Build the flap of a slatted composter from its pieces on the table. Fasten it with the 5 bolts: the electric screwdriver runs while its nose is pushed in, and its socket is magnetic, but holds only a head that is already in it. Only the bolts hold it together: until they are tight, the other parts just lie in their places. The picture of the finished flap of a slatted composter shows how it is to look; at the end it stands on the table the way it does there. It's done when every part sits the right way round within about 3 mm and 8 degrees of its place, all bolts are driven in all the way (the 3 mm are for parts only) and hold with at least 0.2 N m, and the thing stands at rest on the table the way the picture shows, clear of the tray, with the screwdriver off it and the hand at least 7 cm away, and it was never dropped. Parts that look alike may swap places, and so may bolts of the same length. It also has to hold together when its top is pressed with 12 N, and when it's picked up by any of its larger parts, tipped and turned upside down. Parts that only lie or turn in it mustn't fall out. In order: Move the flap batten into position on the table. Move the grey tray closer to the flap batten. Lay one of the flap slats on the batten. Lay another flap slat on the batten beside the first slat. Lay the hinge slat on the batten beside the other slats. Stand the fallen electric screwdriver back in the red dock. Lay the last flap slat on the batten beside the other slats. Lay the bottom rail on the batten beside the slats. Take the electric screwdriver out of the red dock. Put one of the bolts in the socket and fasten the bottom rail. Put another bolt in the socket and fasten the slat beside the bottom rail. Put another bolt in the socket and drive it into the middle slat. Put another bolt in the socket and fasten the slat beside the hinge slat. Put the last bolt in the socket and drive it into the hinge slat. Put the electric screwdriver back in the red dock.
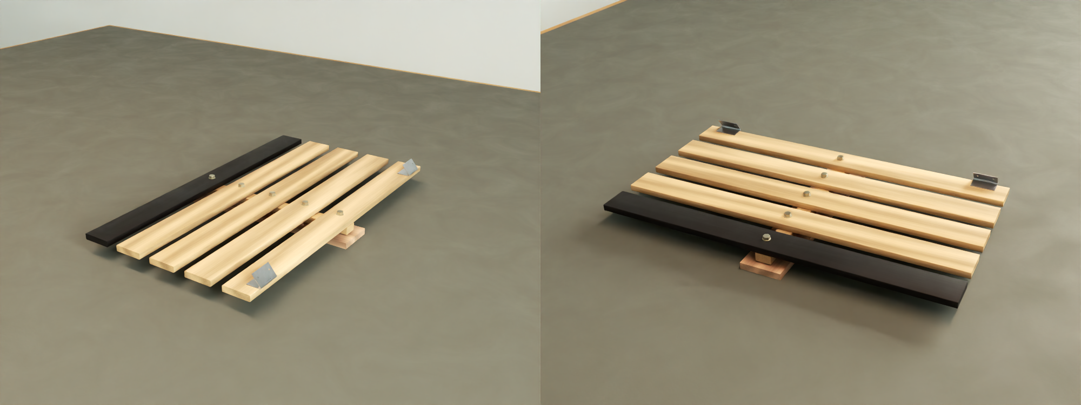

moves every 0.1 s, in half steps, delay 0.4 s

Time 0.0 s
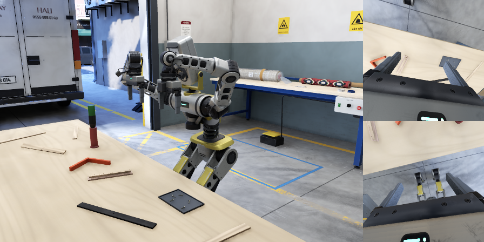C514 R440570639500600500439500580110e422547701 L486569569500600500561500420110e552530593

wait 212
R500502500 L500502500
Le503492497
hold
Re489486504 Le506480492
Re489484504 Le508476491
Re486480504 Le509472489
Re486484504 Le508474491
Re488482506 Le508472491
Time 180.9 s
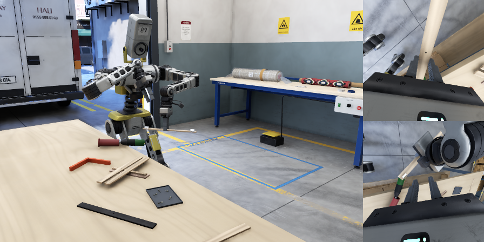C514 R455576672535589470565454440026e381557650 L476619668497600493480493402026e516554734

R473492501514584501500e497414516
R473496504516584500500e490428518
R475494505515584497500
R477492507513584493500e486482504
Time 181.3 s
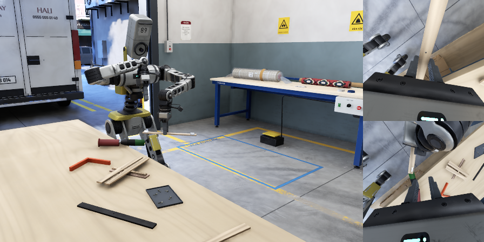C514 R449574672509593464519463409026e385538650 L476622666500600500482500402026e509556729

R476494504512582492500
R477494502512582492500
R479494504510584490500
R481494505509584489500e465496502
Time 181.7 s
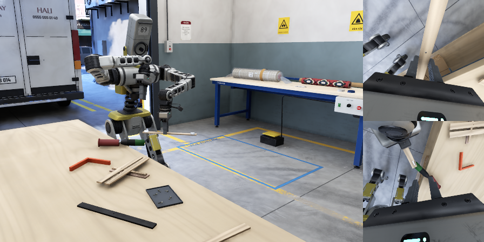C514 R443573673491596475461474412026e384524653 L476622666500600500482500402026e509556729

R483494505506582487500
R483494502504582485500
R483494502503578487500
R484496500502570488500
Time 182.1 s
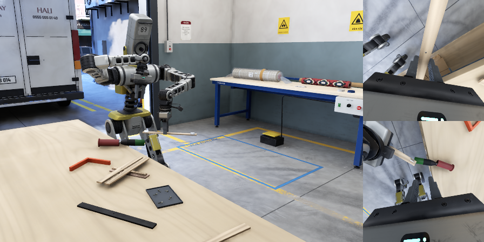C514 R439572674488599490415484449026e379523653 L476622666500600500482499402026e509556729

R489496501500558490500
R492496501499548492500
R494498501499534494500
R494498501501524496500
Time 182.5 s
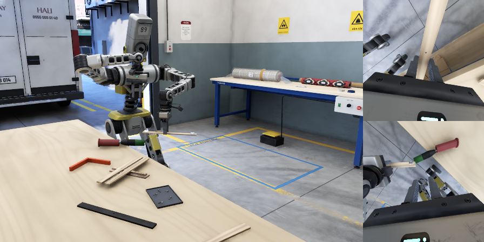C514 R435571674494600499400495504026e370523654 L476622666500600500482499402026e509556729

R497500500501512498500
R500500500500504500500
R500500500
hold
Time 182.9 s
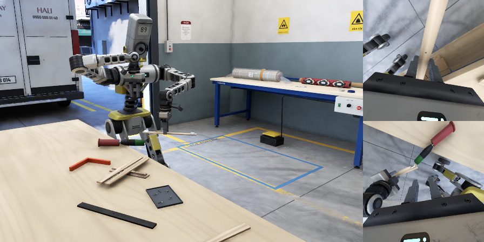C514 R433570674500600499406500535026e365523655 L476622666500600499482499402026e509556729

hold
B501500500
B509500500
B522500500
B538500499
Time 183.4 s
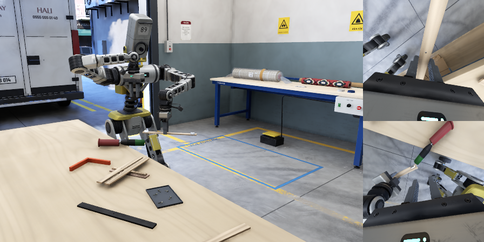C514 R433570674500600500408500538026e364523655 L476622666500600499482499402026e509556729

B550500499
L500502497 B556500499
B557500499
B552500499
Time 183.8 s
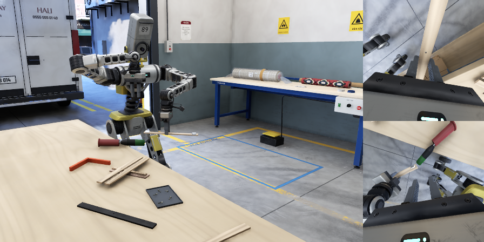C514 R436570670500600499408501538026e366523652 L479621661500600499482499402026e512556726

B542500499
B528500500
L500498503 B513500500
L500498503
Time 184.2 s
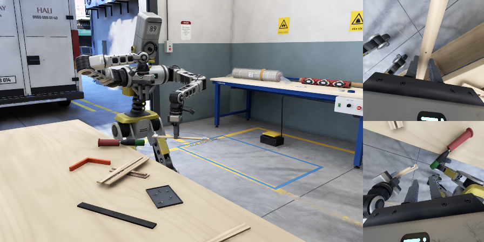C514 R450570651500600500408500539026e379523634 L493622642500600500482500402026e525556708

hold
B500500500
B502500500
B504500500
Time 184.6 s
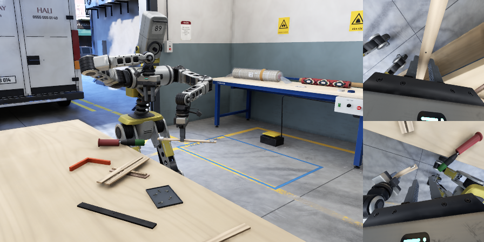C514 R457570642500600500408500539026e387523623 L500622634500600500482500402026e533556697

B504500500
B505500500
B505500500
B505500500
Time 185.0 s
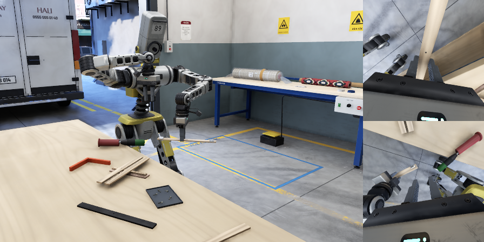C514 R457570642500600500408500539026e387523623 L500622634500600500482499402026e533556697

B506500500
B507500500
L500500500 B507500500
B507500500
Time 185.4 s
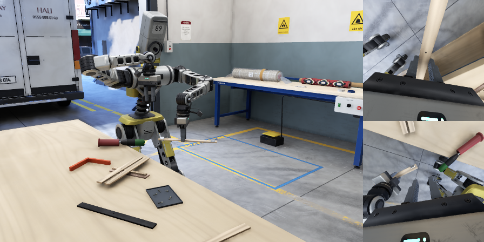C514 R458570641500600500408500539026e388523622 L501622632500600500482499402026e534556696

B508500499
B508500499
B509500500
B509500500
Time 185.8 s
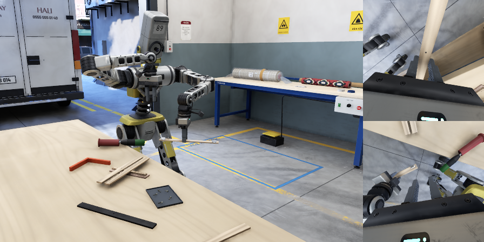C514 R460570638500600500408500539026e390523620 L502622630500600500482499402026e536556694

B510500500
B510500500
B510500500
B510500500
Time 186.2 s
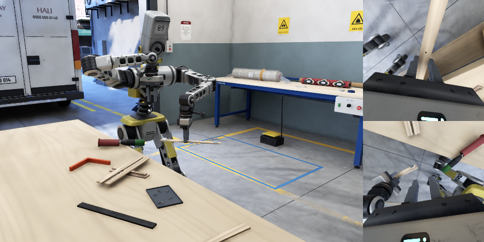C514 R462570636500600500408500539026e392523617 L505622627500600499482499402026e538556691

B510500500
B511500500
B511500500
B511500500
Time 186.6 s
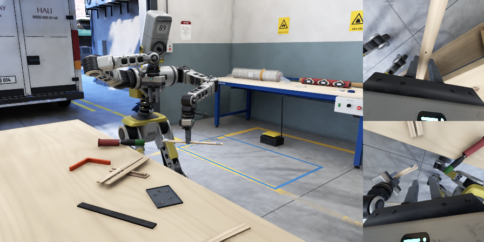C514 R464570632500600500408500539026e394523614 L507622624500600499482499402026e540556687

B511500499
B512500499
B512500500
B511500500
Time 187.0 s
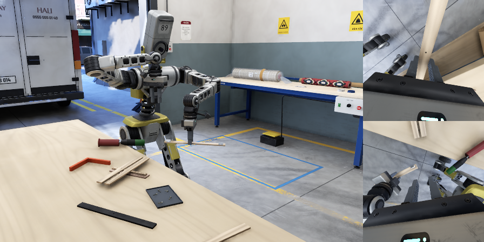C514 R467570629500600500408500539026e397523610 L510622620500600500482499402026e543556684

B511500500
B511500500
B511500500
B499500500
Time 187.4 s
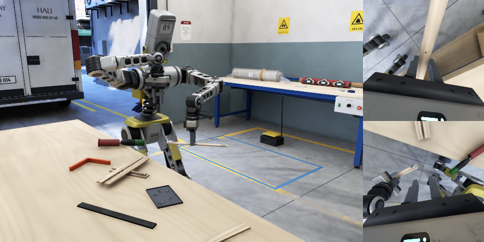C514 R470570625500600500408500539026e400523606 L513622616500600500482500402026e546556680

hold
hold
hold
hold
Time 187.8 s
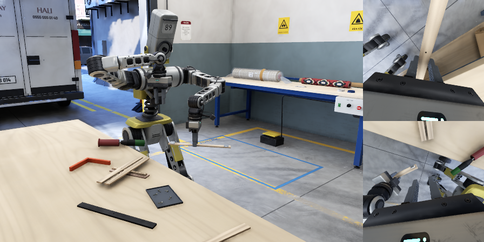C514 R472570621500600500408500539026e403523602 L515622612500600500481500402026e549556676

hold
hold
hold
hold
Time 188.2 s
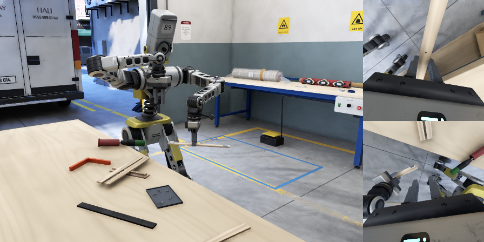C514 R471570622500600500408500539026e402523604 L514622614500600500481500402026e548556677

hold
hold
hold
hold
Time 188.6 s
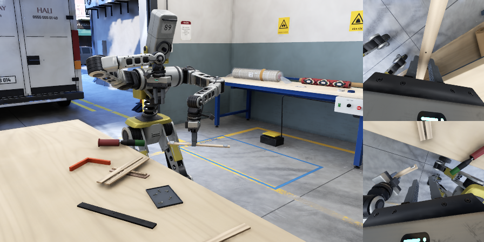C514 R471570622500600500408500539026e402523604 L514622614500600499481499402026e548556677

hold
hold
hold
B499500500
B497500500
B495500500
B494500500
B501500500
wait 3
